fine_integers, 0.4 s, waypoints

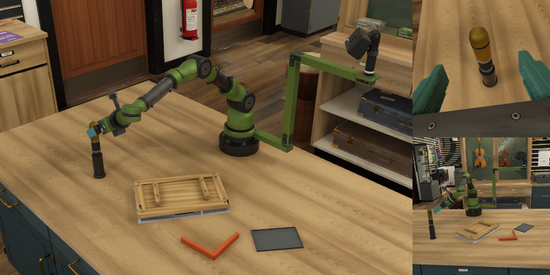R 538 -163 230, 0 -82 -57, -100 0 0, 93. Camera 1329 1145 1051, -61 -61 -50, -71 70 0
53811,-16297,22961,16455,-16412,8500,9257

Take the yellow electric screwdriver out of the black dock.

53831,-16524,21574,16454,-16412,8501,7957
